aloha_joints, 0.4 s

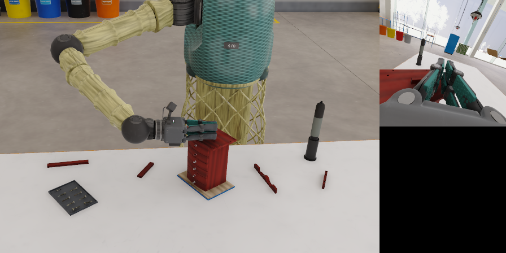R joints 75 52 88 96 -5 -54 -106, 718 -72 232, -17 98 -5, 98 18 3, 6. Torso joints 667. Base. Camera 1823 -93 854, -87 -4 -49, -6 100 3
[1.302, 0.903, 1.531, 1.677, -0.088, -0.951, -1.854, 0.05, 0.667, 0.000, 0.000, 0.000]

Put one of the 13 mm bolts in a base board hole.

[1.298, 0.902, 1.530, 1.675, -0.088, -0.952, -1.859, 0.03, 0.667, 0.000, 0.000, 0.000]
